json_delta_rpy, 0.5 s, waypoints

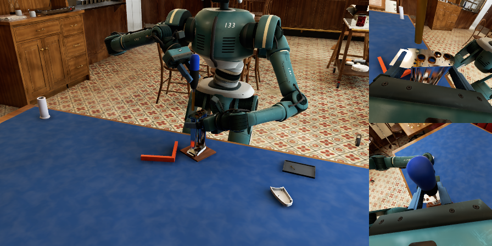R 433 33 322, 22 73 -64, 96 -27 2, 34. L 406 47 138, -38 -86 -34, -92 40 0, 100. Base. Camera 1423 456 670, -81 -37 -44, -42 91 1

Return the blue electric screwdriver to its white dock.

{"right": {"position": {"x": 4.5, "y": -84.5, "z": 32.4}, "rotation": {"roll": 0.5, "pitch": -0.1, "yaw": -13.1}, "grip": 0.00}, "left": {"position": {"x": 23.4, "y": 53.0, "z": 20.9}, "rotation": {"roll": 0.1, "pitch": 0.1, "yaw": 0.1}}, "base": {"forward": 0.1, "left": -0.1, "turn_left": 0.0}}
